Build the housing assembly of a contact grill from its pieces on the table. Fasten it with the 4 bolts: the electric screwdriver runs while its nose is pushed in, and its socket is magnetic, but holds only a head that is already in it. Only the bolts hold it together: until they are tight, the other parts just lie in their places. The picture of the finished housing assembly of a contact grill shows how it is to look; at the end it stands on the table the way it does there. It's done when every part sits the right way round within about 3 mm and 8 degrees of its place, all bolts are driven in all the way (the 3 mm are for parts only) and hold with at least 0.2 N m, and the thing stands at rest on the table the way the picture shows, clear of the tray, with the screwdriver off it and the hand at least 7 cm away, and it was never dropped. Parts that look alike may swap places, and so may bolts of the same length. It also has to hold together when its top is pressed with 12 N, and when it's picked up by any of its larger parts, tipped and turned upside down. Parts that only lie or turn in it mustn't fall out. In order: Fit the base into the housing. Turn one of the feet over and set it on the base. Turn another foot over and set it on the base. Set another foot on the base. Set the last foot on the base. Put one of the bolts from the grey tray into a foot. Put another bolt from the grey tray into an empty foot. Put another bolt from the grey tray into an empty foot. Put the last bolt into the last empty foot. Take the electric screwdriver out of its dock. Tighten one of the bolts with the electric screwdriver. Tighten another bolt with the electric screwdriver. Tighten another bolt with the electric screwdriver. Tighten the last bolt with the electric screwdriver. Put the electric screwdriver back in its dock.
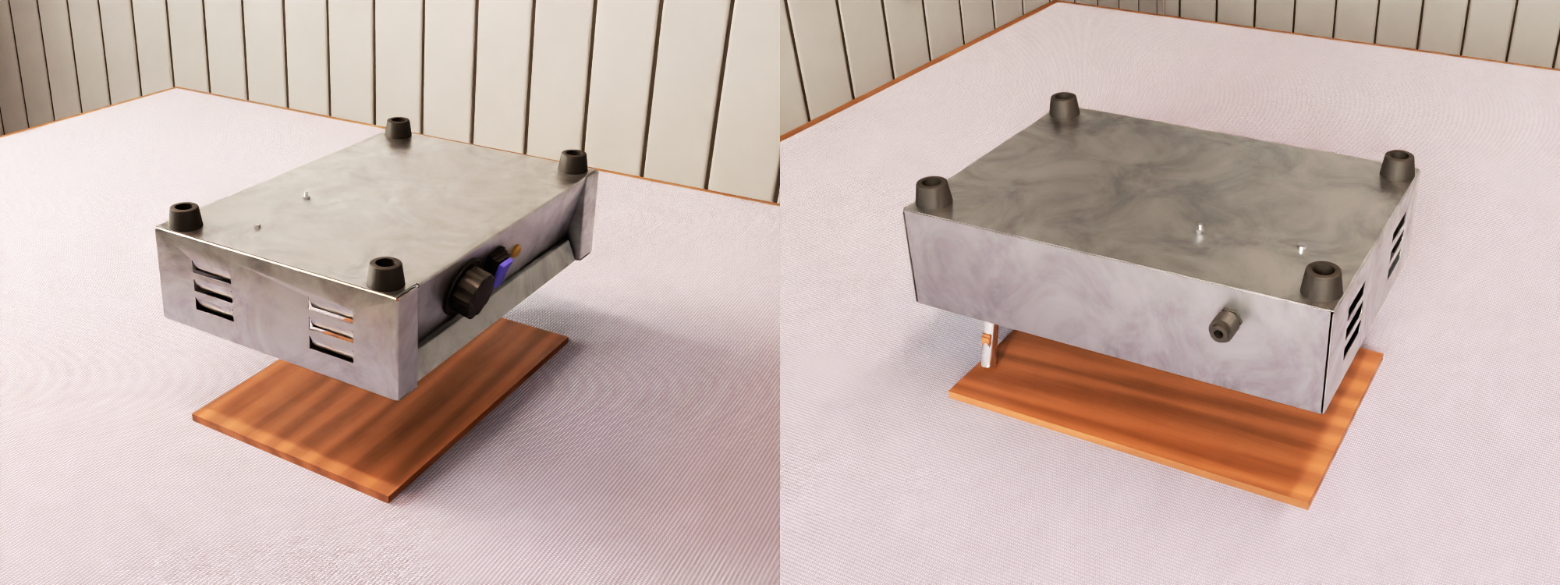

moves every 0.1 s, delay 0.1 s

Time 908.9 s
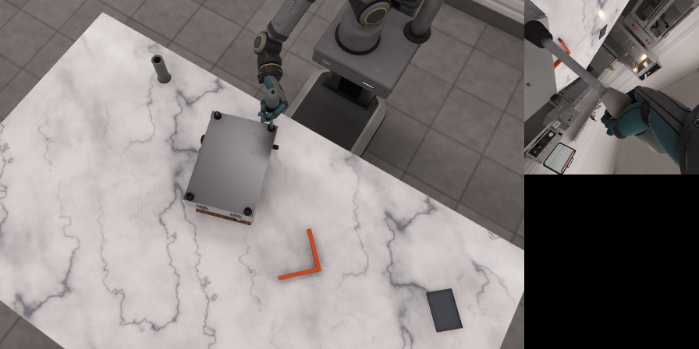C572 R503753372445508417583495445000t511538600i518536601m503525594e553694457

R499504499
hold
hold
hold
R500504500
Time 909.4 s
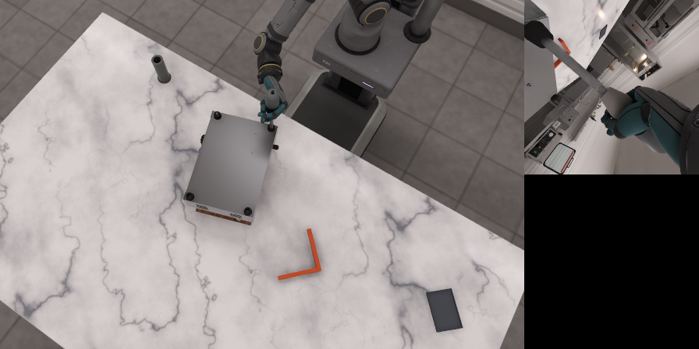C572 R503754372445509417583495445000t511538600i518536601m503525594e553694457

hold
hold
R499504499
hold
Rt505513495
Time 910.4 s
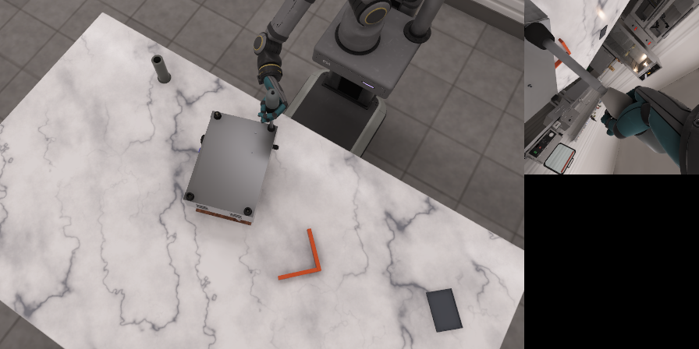C572 R503754372445509417583495445000t511538600i518536601m503525594e553694457

R499504500
hold
R499505500
hold
Rm499498499
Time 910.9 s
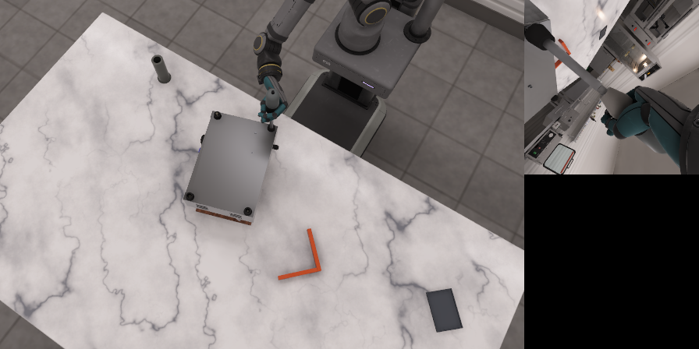C572 R503754372446509416583494445000t511538600i518536601m503525594e553695457

R499500499500501500500
hold
Ri496486491m500497497
hold
hold
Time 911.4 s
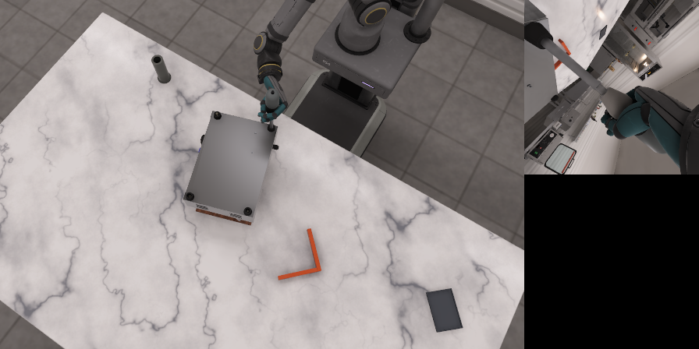C572 R503754372445509417583495445000t511538600i518536601m503525594e553694457

Ri496485491m499498499
hold
Ri496485490
Ri496486491m500497497
hold
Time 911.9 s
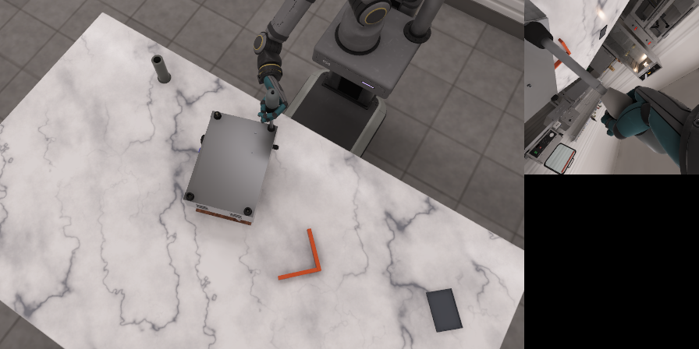C572 R503754372445509417583495445000t511538600i518536601m502525594e553694457

hold
Ri496487492m500498499
hold
hold
hold
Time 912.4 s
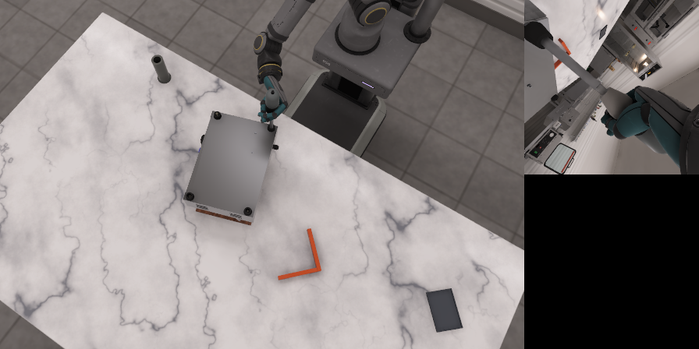C572 R503754372445509417583495445000t511538600i518536601m503525594e553694457

hold
hold
hold
hold
hold
hold
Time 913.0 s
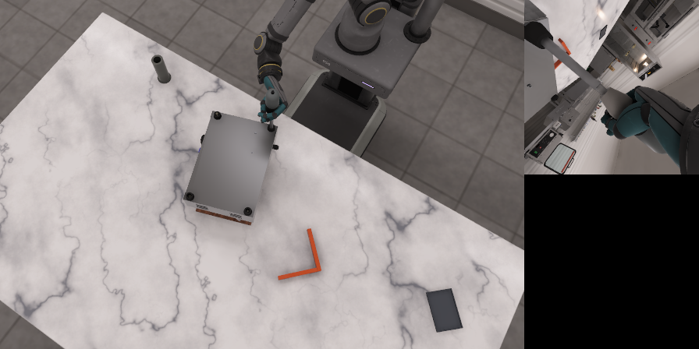C572 R503754372445509417583495445000t511538600i518536601m503525594e553694457

hold
Rm499497498
hold
hold
hold
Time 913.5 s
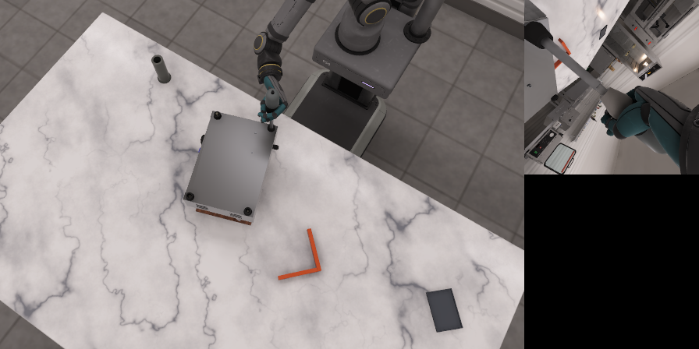C572 R503754372445509417583495445000t511538600i518536601m503525594e553694457

hold
Rm500497497
hold
hold
Rm499498498
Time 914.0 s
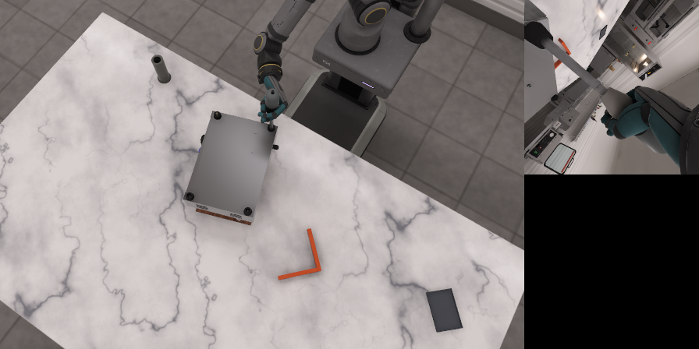C572 R503754372445509417583495445000t511538600i518536601m503524594e553694457

hold
hold
hold
hold
hold
hold
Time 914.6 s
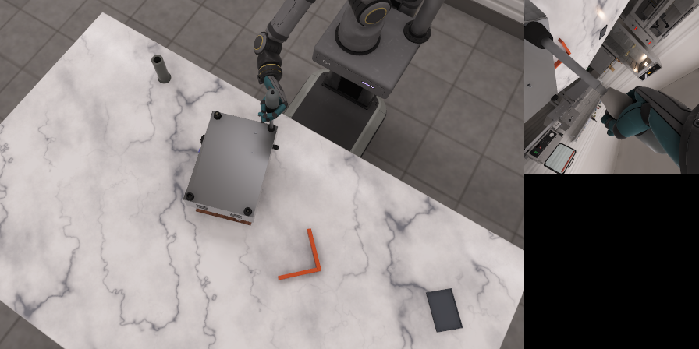C572 R503754372445509417583495445000t511538600i518536601m502525593e553694457

hold
hold
hold
hold
hold
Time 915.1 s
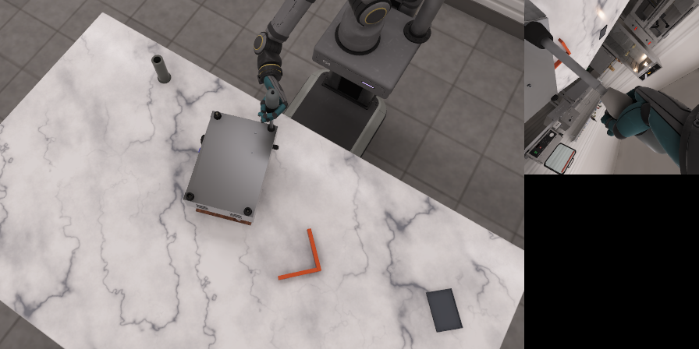C572 R503754372445509417583495445000t511538600i518536601m502525593e553694457

hold
hold
Rm500498499
hold
hold
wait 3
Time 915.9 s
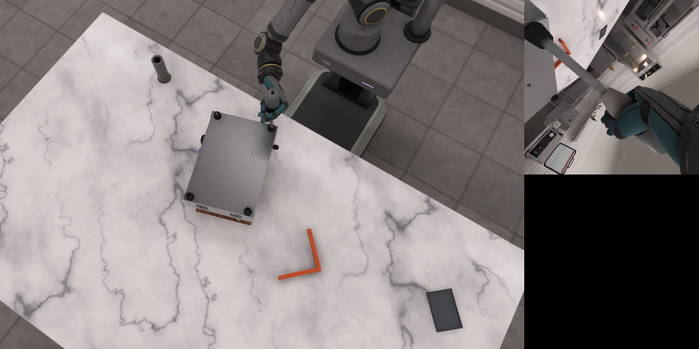C572 R503754372445509417583495445000t511538600i518536601m503525594e553694457

hold
hold
hold
hold
hold
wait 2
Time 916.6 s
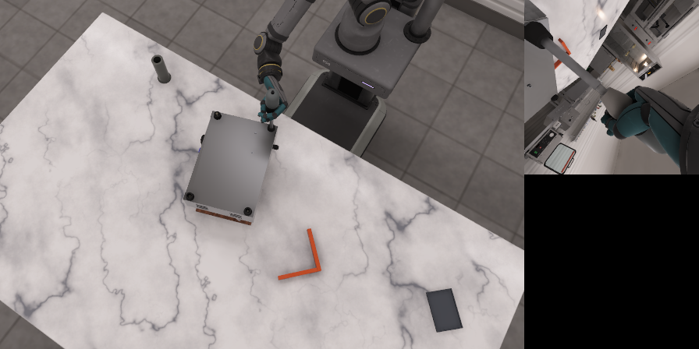C572 R503754372445509417583495445000t511538600i518536601m503525594e553694457

hold
hold
R499502500499500500500
R499503500
hold
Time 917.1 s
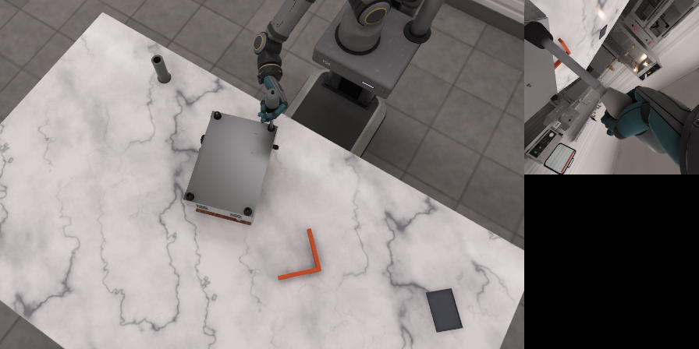C572 R503754372445509417583494445000t511538600i518536601m503525594e553694457

hold
hold
hold
hold
R499503499
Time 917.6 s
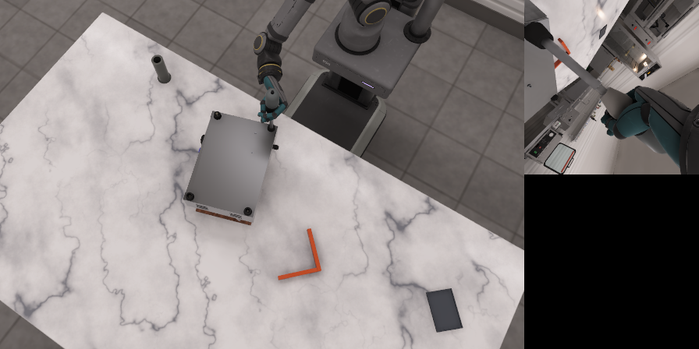C572 R503754372445509417583494445000t511538600i518536601m503525594e553694457

hold
R499504499
hold
R500504500
hold
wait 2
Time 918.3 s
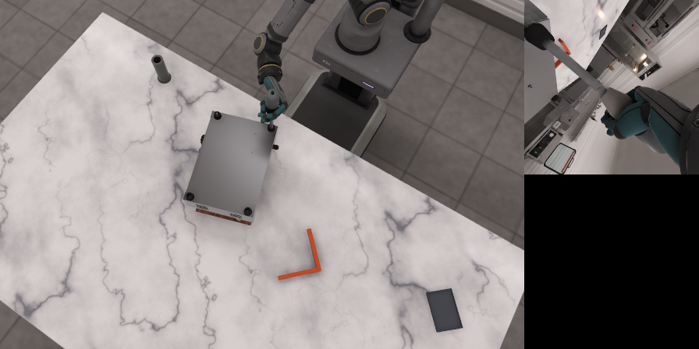C572 R503754372445509417583494445000t511538600i518536601m503525594e553694457

Rm499497498
hold
hold
Ri496488492
hold
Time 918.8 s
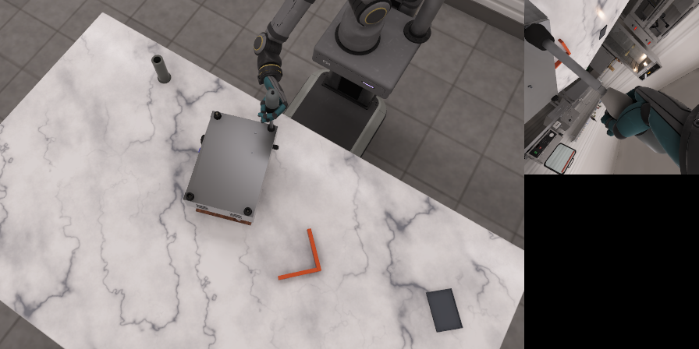C572 R503754372445509417583494445000t511538600i518536601m502525594e553694457

Ri496486491m500497497
hold
hold
Rm500498499
hold
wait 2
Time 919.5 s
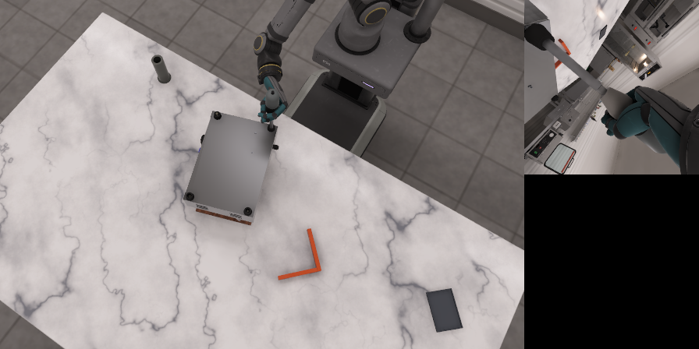C572 R503754372445509417583494445000t511538600i518536601m503525594e553694457

Rm499497498
hold
hold
Rm499497497
hold
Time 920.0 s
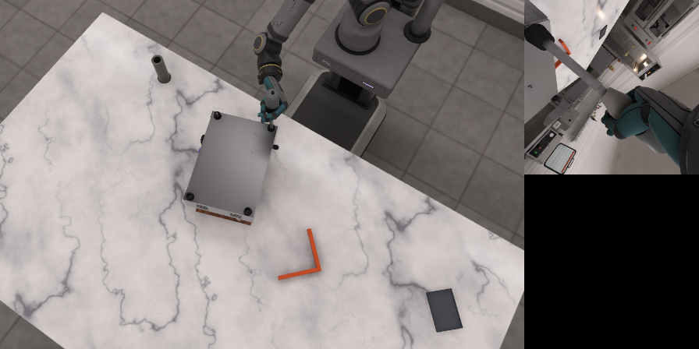C572 R503754372445509417583494445000t511538600i518536601m503525594e553694457

hold
hold
Rm500497498
hold
hold
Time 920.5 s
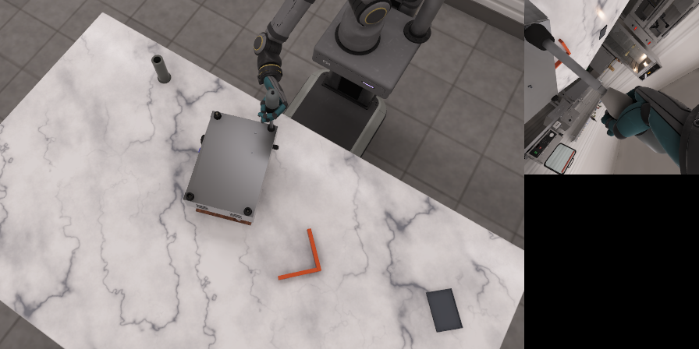C572 R503754372445509417583494445000t511538600i518536601m503525594e553694457

hold
hold
hold
hold
hold
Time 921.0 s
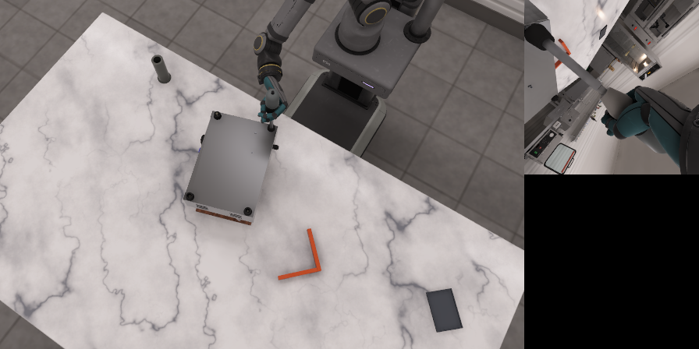C572 R503754372445509417583494445000t511538600i518536601m503525594e553694457

hold
hold
hold
hold
hold
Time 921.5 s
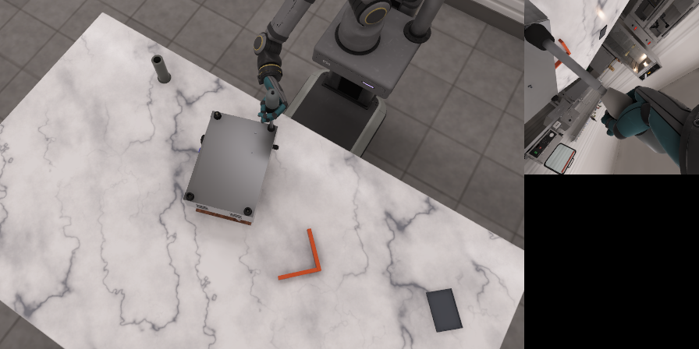C572 R503754372445509417583494445000t511538600i518536601m503525594e553694457

hold
hold
hold
hold
hold
